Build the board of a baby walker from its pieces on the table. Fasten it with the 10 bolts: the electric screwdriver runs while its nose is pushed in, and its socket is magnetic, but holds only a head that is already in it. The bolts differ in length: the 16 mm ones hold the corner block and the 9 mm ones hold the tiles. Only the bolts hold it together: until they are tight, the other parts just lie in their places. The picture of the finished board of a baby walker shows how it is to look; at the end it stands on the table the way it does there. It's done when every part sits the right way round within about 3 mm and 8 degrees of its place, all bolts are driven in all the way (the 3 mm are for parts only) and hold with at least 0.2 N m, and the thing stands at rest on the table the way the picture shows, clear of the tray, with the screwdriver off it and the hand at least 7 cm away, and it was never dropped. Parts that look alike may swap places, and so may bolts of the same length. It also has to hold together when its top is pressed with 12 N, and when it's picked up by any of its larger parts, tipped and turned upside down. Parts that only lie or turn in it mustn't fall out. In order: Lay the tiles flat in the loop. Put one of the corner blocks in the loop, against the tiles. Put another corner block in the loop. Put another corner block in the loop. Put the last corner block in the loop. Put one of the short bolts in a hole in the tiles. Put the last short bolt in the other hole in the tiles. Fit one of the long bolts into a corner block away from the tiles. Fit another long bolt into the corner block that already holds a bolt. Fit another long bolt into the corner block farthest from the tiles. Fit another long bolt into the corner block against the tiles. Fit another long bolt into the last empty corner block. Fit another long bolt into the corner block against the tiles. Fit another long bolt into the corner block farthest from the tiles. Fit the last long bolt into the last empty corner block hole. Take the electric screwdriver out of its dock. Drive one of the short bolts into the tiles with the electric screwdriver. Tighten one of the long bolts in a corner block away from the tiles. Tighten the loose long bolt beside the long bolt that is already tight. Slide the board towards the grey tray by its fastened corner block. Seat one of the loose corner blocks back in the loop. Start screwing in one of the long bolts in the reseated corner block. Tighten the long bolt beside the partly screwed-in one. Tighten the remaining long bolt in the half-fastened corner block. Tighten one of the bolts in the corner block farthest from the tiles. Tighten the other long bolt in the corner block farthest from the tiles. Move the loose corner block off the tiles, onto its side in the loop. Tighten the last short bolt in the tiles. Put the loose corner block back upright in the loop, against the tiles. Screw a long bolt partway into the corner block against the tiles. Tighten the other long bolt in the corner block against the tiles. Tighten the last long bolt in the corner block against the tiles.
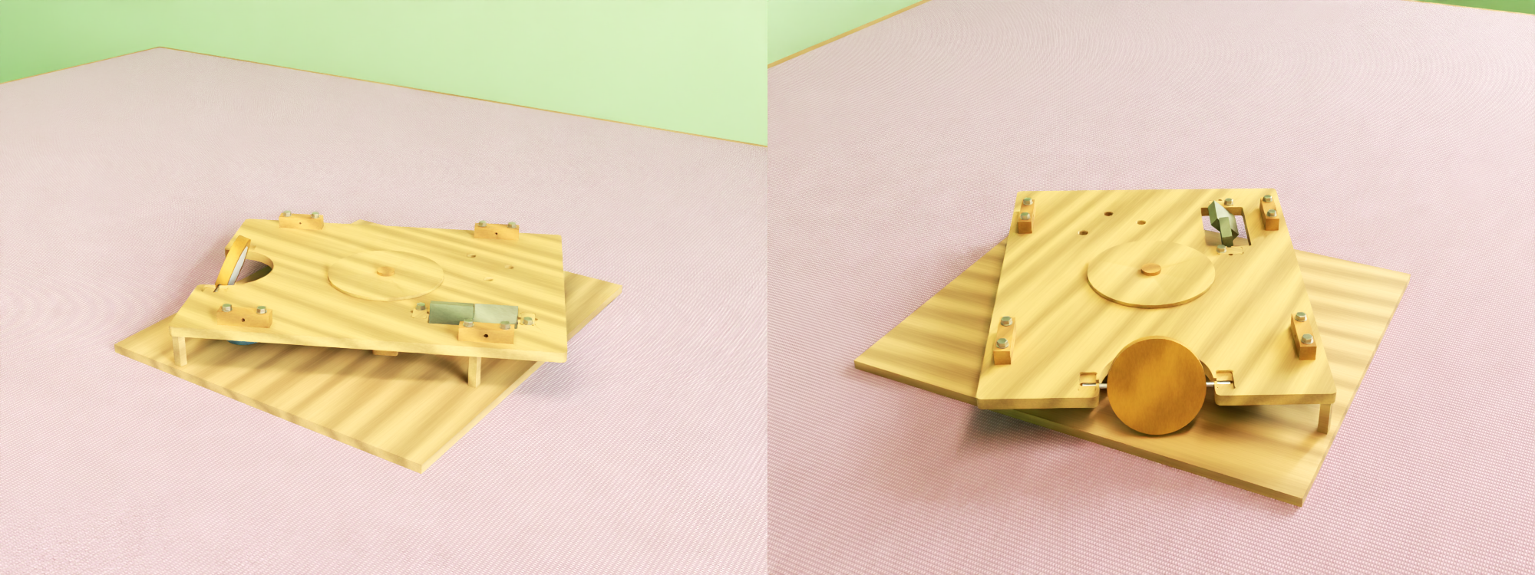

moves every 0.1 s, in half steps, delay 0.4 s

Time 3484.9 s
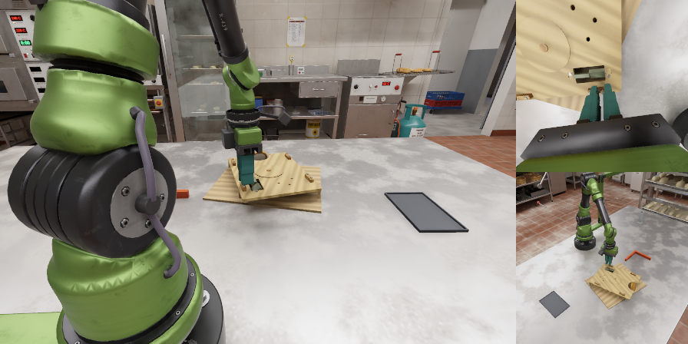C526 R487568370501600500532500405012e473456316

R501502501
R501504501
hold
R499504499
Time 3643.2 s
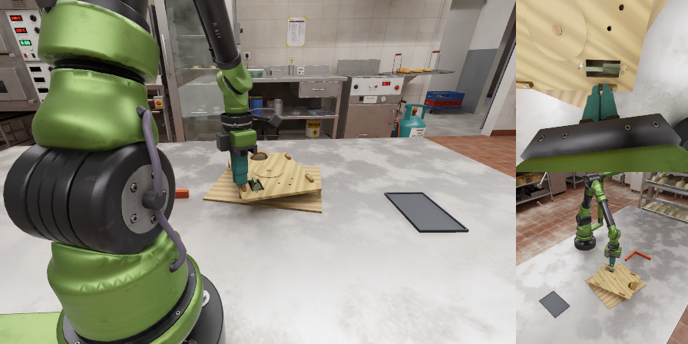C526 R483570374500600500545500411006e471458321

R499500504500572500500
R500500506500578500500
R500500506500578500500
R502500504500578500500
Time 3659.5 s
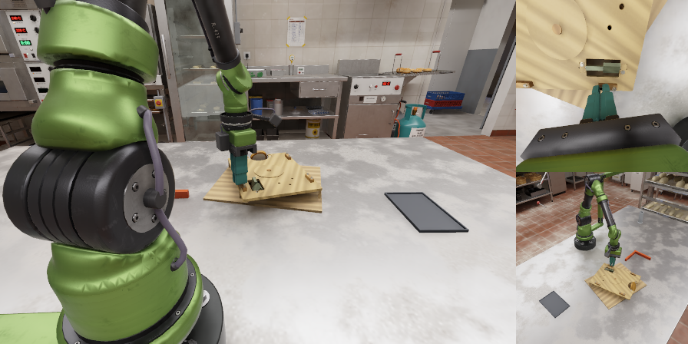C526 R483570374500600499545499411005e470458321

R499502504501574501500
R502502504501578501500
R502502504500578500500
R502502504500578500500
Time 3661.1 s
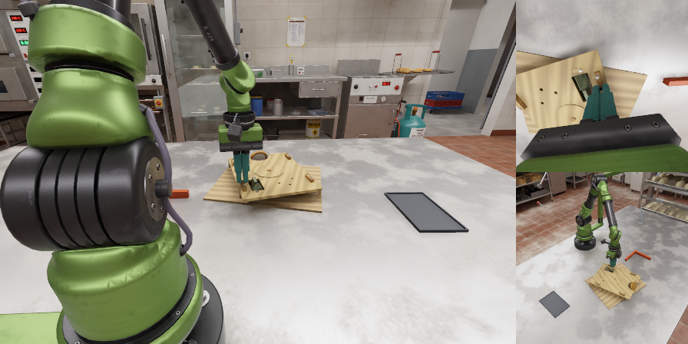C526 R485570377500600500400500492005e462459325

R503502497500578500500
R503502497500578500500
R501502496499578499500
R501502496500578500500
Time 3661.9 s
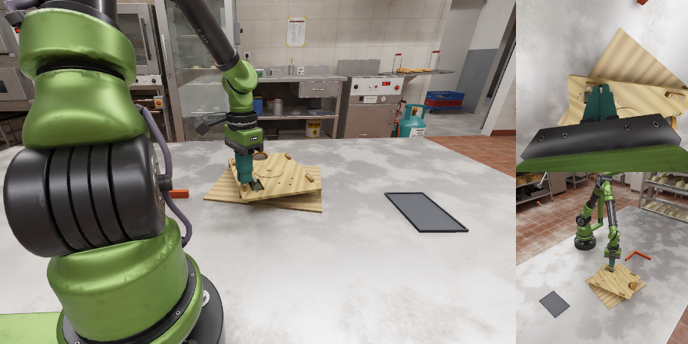C526 R486570376501600500452501588005e455461327

R499502499500536500507
R500502500500516500500
hold
hold
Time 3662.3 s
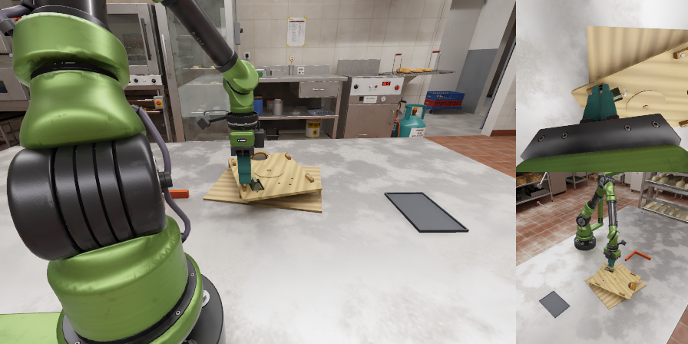C526 R486570375500600500505500600005e449463329

hold
hold
R500500500500492500500
R500500500500478500500
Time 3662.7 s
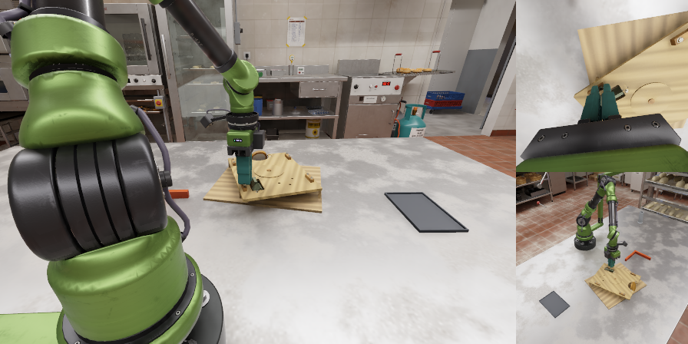C526 R486570375500600500517500599012e448463329

R500500503500458500500
R502500504500438500500
R500500503500426500500
R497500503500422500500
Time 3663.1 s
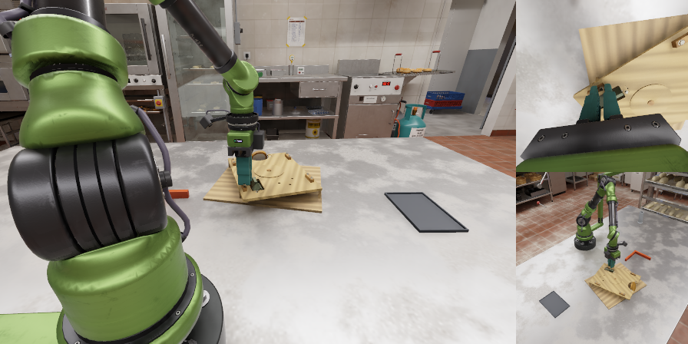C526 R486571375500600500512500599012e448463329

R497500503500422500500
R497498503500422500500
R497498503500422500500
R497498503500422500500
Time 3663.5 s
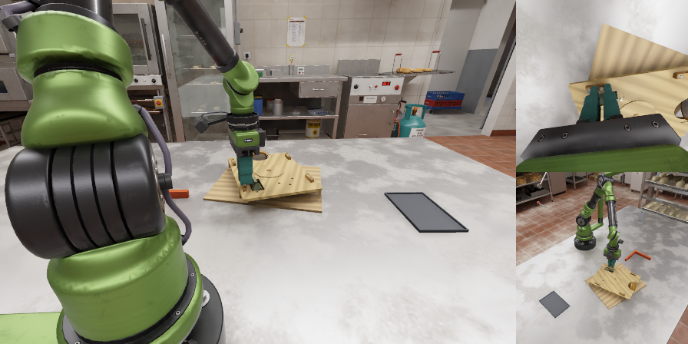C526 R486571375500600500466500594012e452462328

R496498502500422500500
R496500502499422501500
R496502502499422501500
R496502502500422500500
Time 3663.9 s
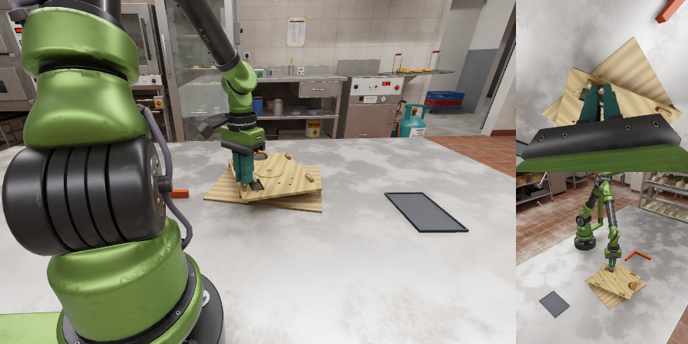C526 R486571376501600500420500560012e457460327

R496500499500422500500
R496500499500422500500
R496500499500422500500
R496500499500422500500
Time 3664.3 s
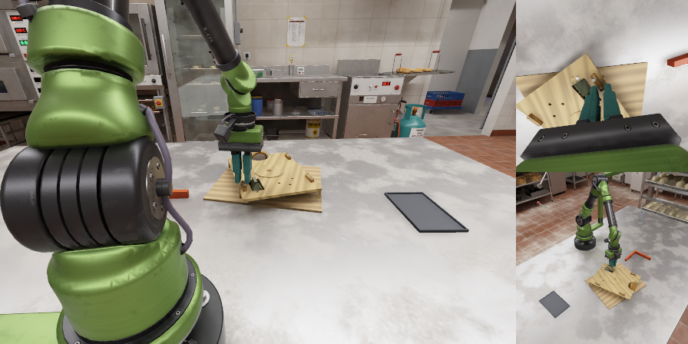C526 R485571376500600500400500507012e461459326

R497498497500422500500
R497500497500420500500
R497500497500420500500e506500497
R498500496500422500500
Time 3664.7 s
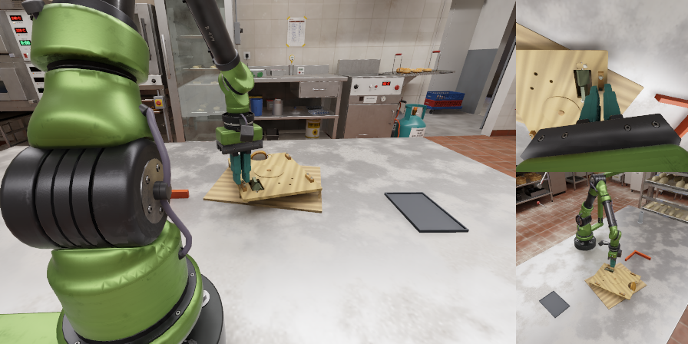C526 R484571376500600500413500451012e464459325

R498500496500422500500
R501500496500422500500
R501500496500422500500
R501500496500422500500
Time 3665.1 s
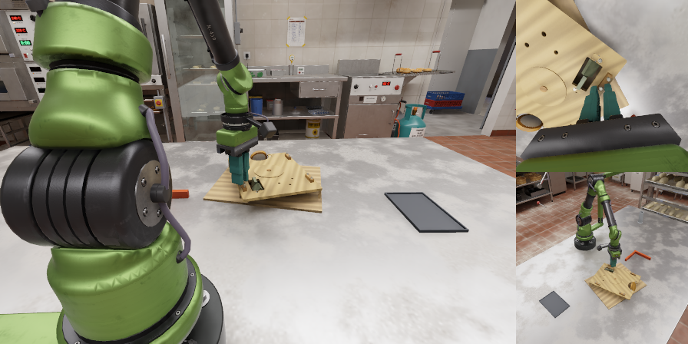C526 R483571376500600500454500411012e466458323

R500500497500430500500
R501500499500444500500
R501500499500464500500
R500500500500482500500
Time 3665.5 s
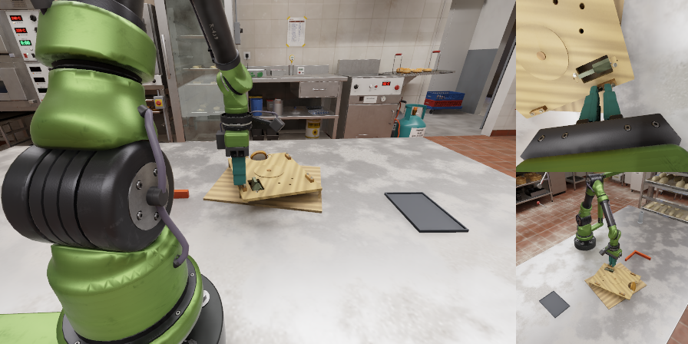C526 R483571375500600500510500401012e469458322

hold
hold
hold
hold
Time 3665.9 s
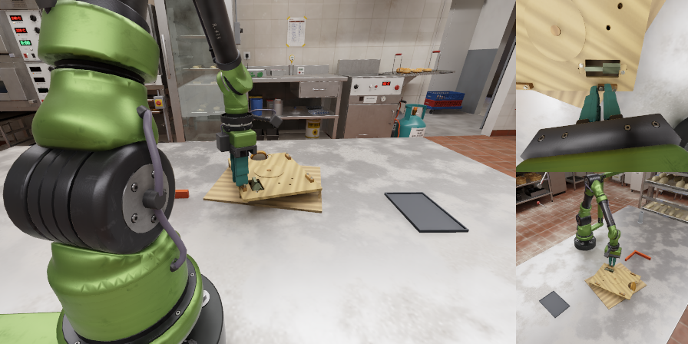C526 R483571374500600500544500410012e471458321

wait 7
R500500500500500500497
R500500500500500500508
hold
hold
hold
R500500500500500500497
hold
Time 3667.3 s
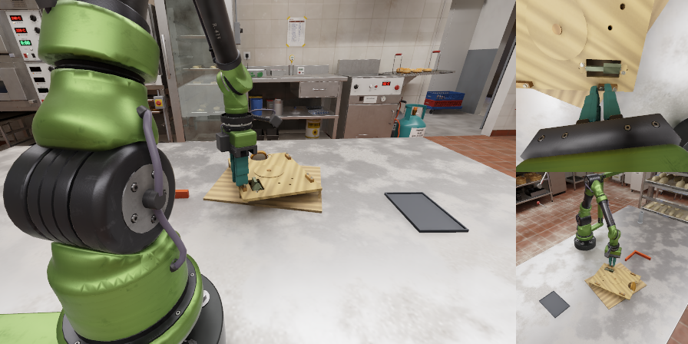C526 R483571374500600500545500411012e471458321

hold
hold
hold
R500500500500506500500
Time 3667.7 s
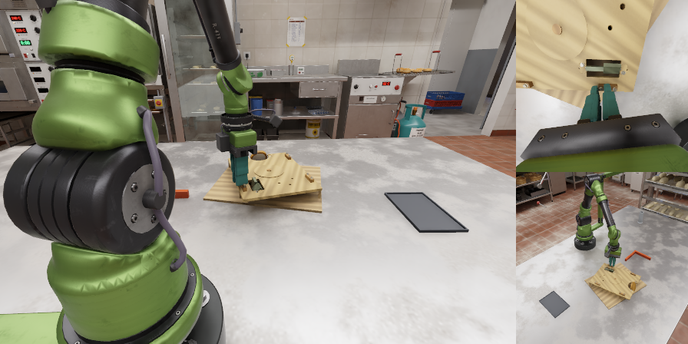C526 R483571374500600500545500411010e471458321

R500500500500520500500
R499500501500538500500
R500502503500558500500
R500502503500572500500
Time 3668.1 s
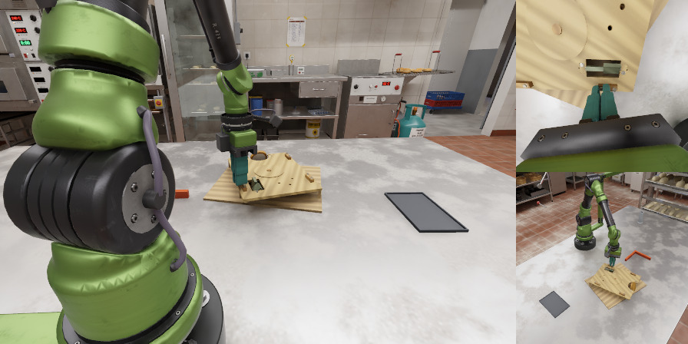C526 R483571374500600500545500411006e471458321

R502502504500578500500
R502502504499578499500
R502502504500578500500
R502502504500578500500
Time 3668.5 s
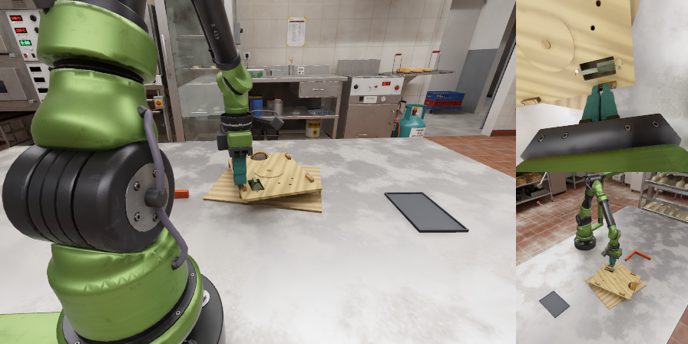C526 R483571375500600500514500401006e470458322

R503502503500578500500
R503500503500578500500
R504500501500580500500
R504500501500580500500e479504508
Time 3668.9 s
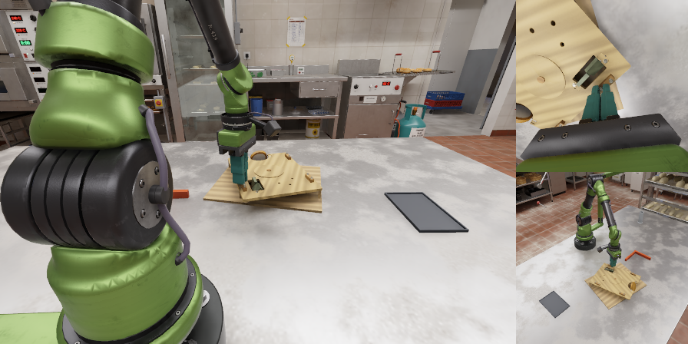C526 R483571376500600500464500407006e467458323

R504500501500578500500
R501500501499578499500
R501500501499578499500
R503500500500578500500
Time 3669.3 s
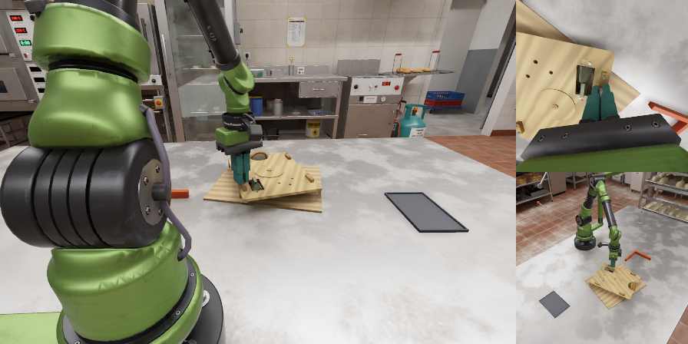C526 R484571376500600500414500448006e465459324

R503500500500578500500
R504500498500578500500
R503502497500578500500
R503502497500578500500
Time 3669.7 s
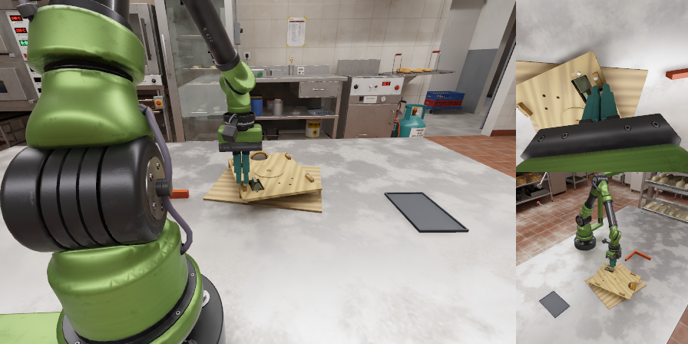C526 R485571377500600500400500503006e461459326

R503502497500578500500
R503502497500578500500
R501502496500578500500
R501500496500578500500
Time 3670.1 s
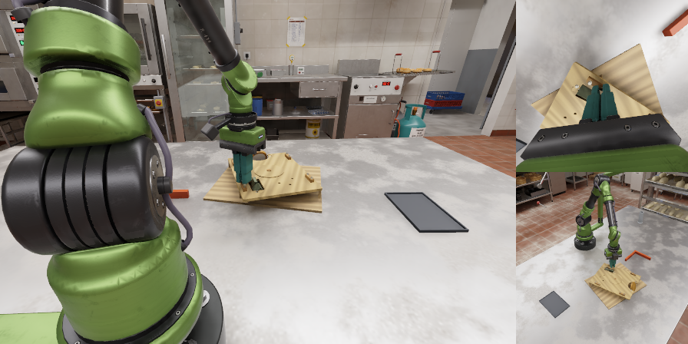C526 R486571376500600500418500557006e458460327

R500500494500580500500e469510507
R498500496500574500500
R500500497499558499500
R500500497500540500505
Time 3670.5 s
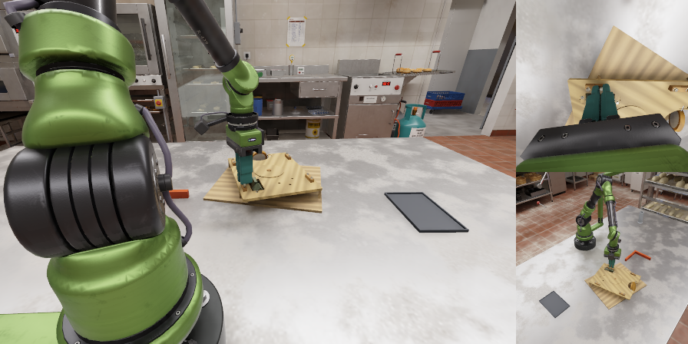C526 R486571376500600500463500593006e454461328

R499500499500520500500
R500500500500506500500
hold
hold
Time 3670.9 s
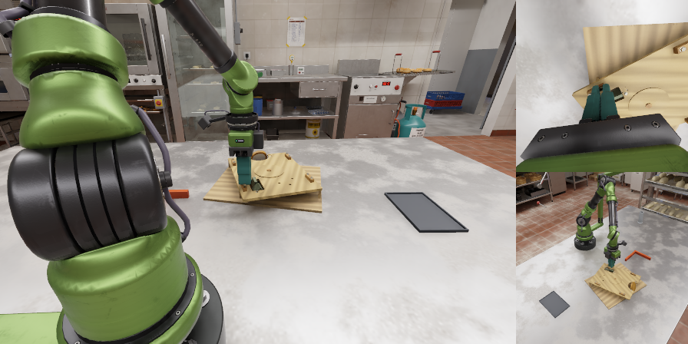C526 R486571375501600500511500599006e448463329

hold
R500500500500494500500
R500500500500480500500
R500500500500464500500
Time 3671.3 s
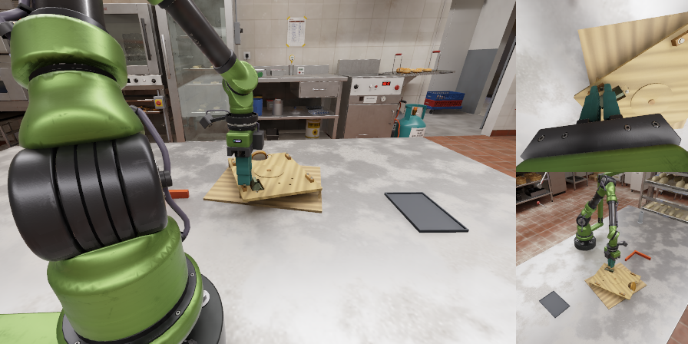C526 R486571375501600500516500599012e447463329

R500498503500444500500
R499498504500428500500
R499500507500422500500
R499502504500422500500
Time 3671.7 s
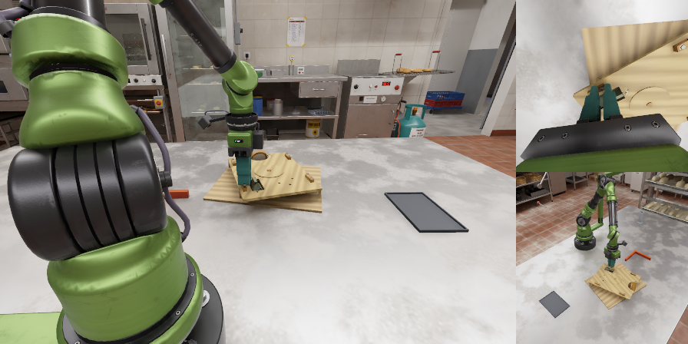C526 R486571375501600500506500600012e448463329

R499500504499422501500
R497500503499422501500
R497500503500422500500
R499500501500422500500
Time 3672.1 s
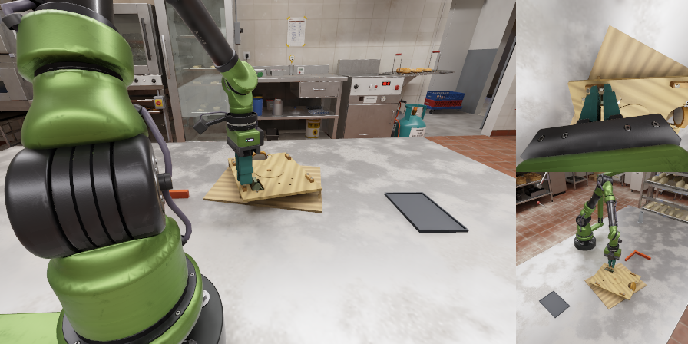C526 R486571376501600500456500590012e453461328

R499500501500422500500
R496498502500422500500
R494498500500422500500
R496500499500422500500
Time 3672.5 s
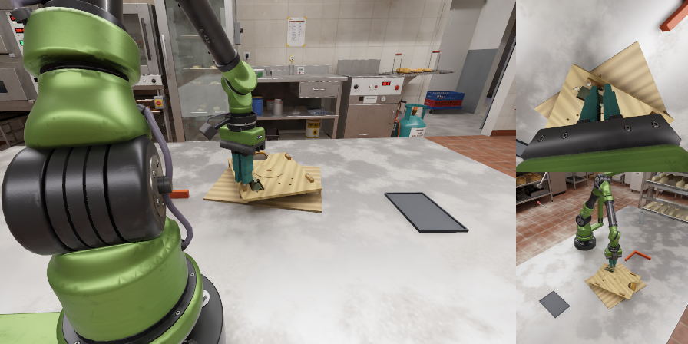C526 R486571376500600500414500551012e457460327

R496500499500422500500
R494500500500420500500
R496500499500420500500
R497500497500422500500
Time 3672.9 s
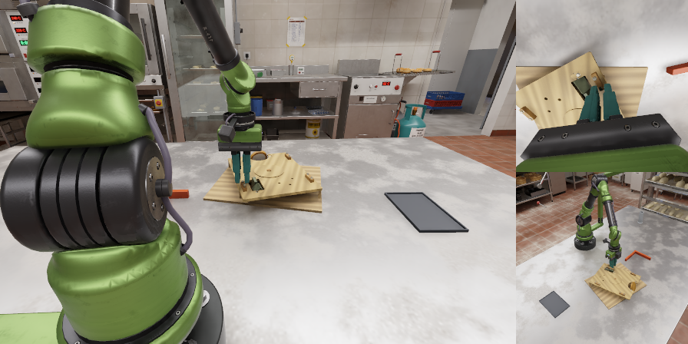C526 R485570377500600500400500503012e461459326

R497500497500422500500
R497500497499422501500
R498500496499422501500
R498500496500422500500
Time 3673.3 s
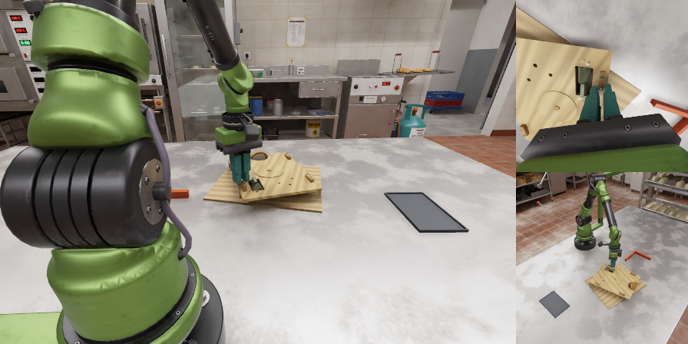C526 R484570376500600500419500441012e464459324

R498500496500422500500e504498496
R501500496500422500500
R501500496500422500500
R501500496500426500500
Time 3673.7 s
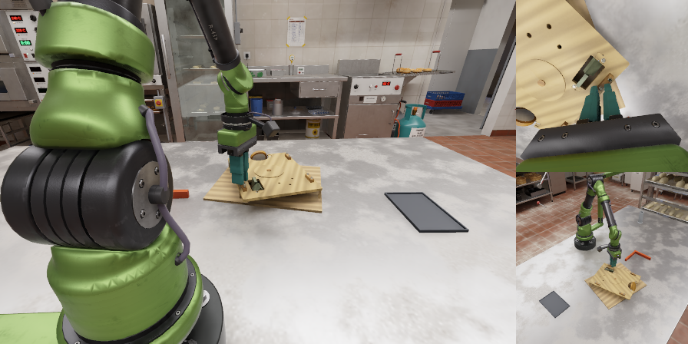C526 R483570376500600500465499406012e467458323

R500500497500440500500
R500500500500460500500
R500500500500480500500
hold
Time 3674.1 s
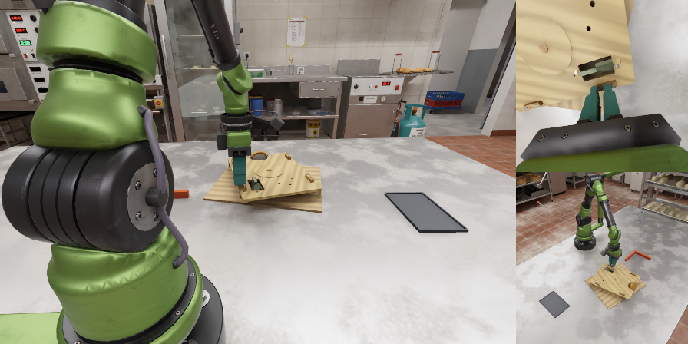C526 R483571375500600499521499402012e469458322

hold
hold
hold
hold
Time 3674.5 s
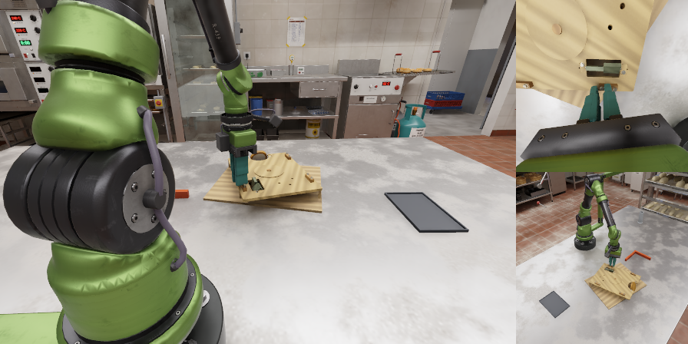C526 R483571374500600499545499411012e471458322

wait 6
R500500500500500500497
hold
R500500500500500500508
hold
hold
R500500500500500500497
R500500500500500500497
hold
hold
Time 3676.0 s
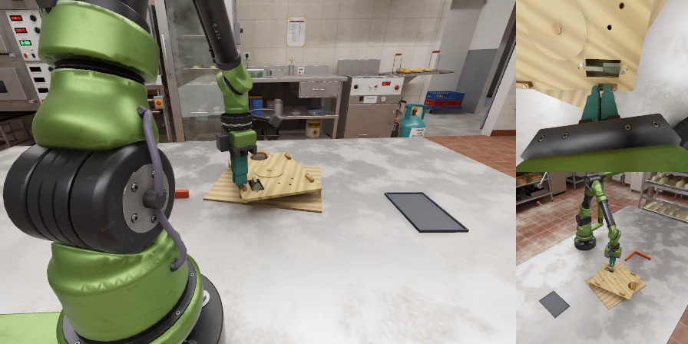C526 R483571374500600499545499411007e471458322

R500500500500500500508
R500500500500500500497
R500500500500500500497
hold
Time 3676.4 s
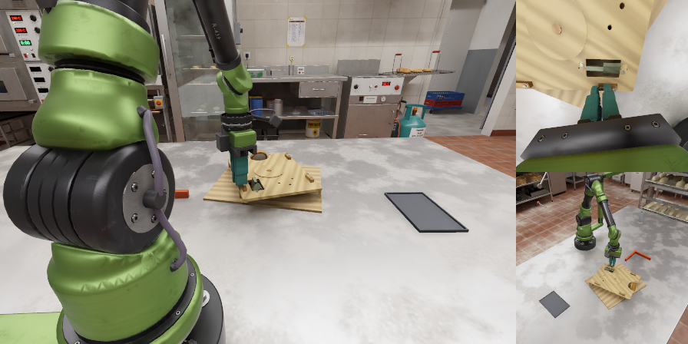C526 R483571374500600499545500411010e471458322

hold
hold
hold
hold
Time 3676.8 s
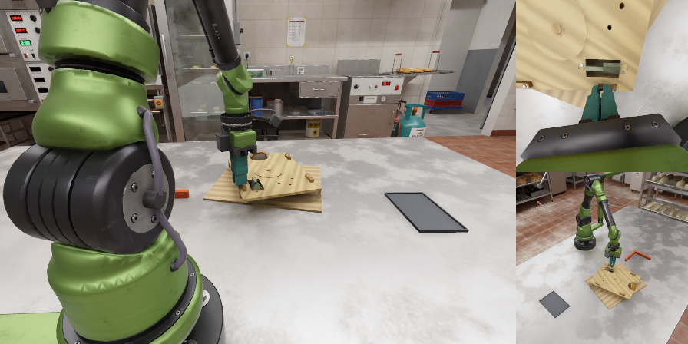C526 R483571374500600499545500411006e471458322

R500500500500500500508
hold
hold
hold
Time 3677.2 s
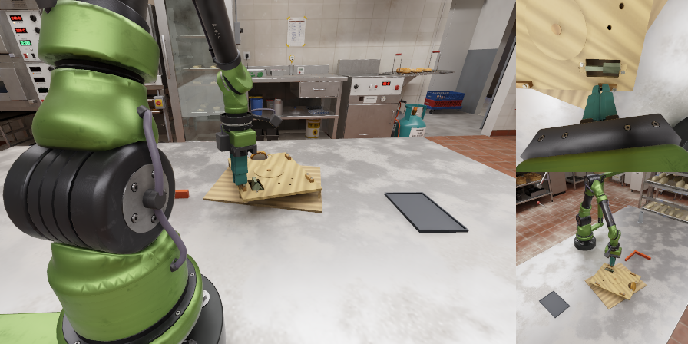C526 R483570374500600499545499411005e471458321

hold
hold
R500502500500510500500
R500502500500526500500
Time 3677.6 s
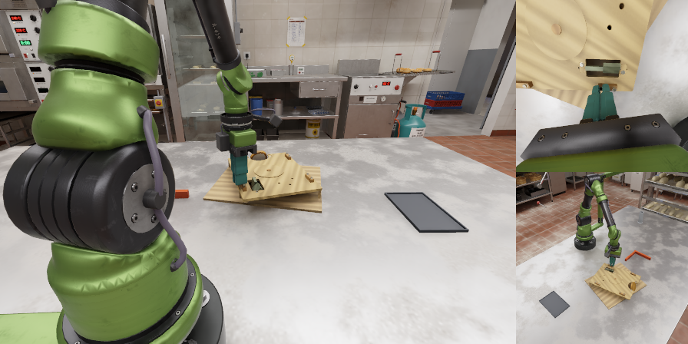C526 R483570374500600499545499411005e471458321

R499502501500546500500
R500502503500564500500
R500502503500576500500
R501502501500578500500
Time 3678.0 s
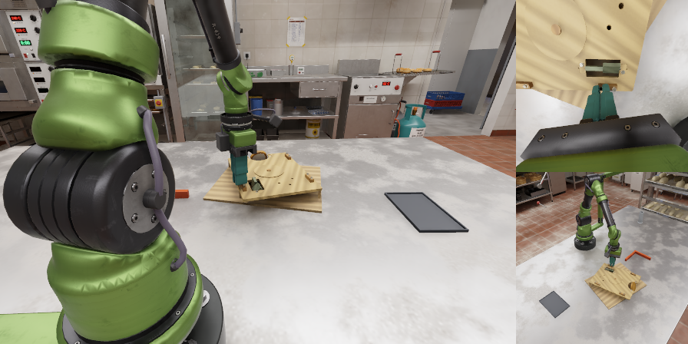C526 R483570374500600499543500409005e471458322

R503502503499578499500
R503500503499580499500
R503500503499580499500
R503500503500578500500
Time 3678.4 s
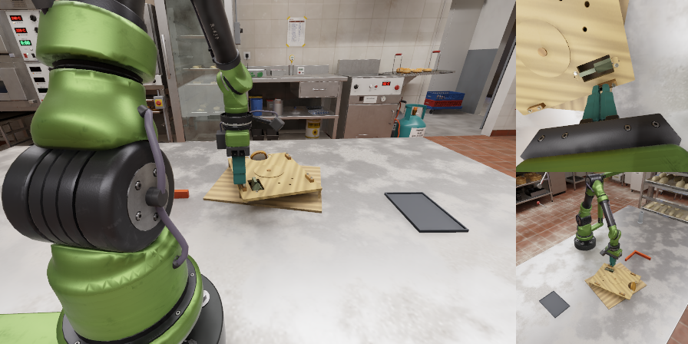C526 R483570375500600500501500400005e469458322

R503500503500578500500
R504500501500578500500
R504500501499578499500
R504500501499578499500
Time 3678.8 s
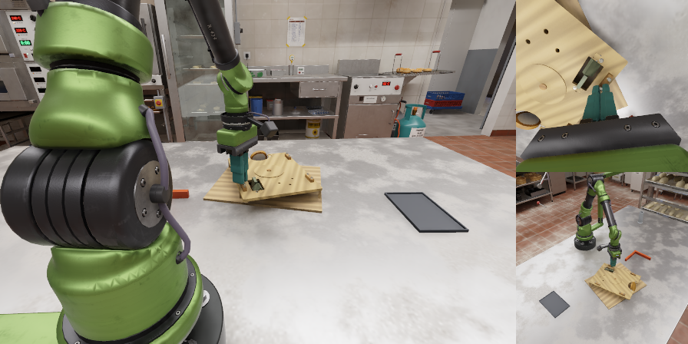C526 R483570376500600500445500416005e466458323

R503502500500578500500
R504502498500578500500
R504502498500578500500e476504508
R504502498499578499500
